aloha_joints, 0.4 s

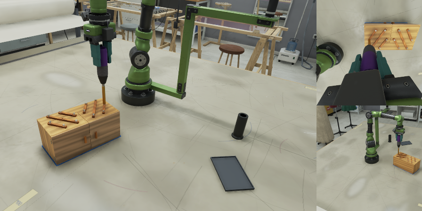R joints 47 -10 50 104 -22 99 -114, 301 56 1055, 0 2 -100, 100 -9 0, 37. Camera 879 607 1348, -75 -42 -51, -52 85 6
[0.826, -0.178, 0.872, 1.813, -0.380, 1.736, -1.995, 0.39]

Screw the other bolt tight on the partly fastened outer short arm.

[0.826, -0.178, 0.869, 1.825, -0.364, 1.717, -1.993, 0.29]
